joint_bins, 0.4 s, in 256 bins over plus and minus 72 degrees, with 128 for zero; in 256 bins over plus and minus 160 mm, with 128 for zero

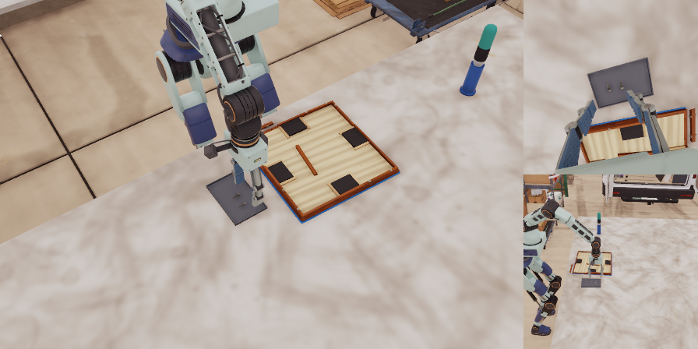R joints 46 52 31 91 -34 48 -91, 527 -229 64, 0 0 -100, -100 1 0, 70. Torso joints 344. Base. Camera 1214 -636 1099, -53 34 -78, 56 83 -1

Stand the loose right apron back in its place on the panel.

128 127 128 129 128 128 128 129 128 128 128 128
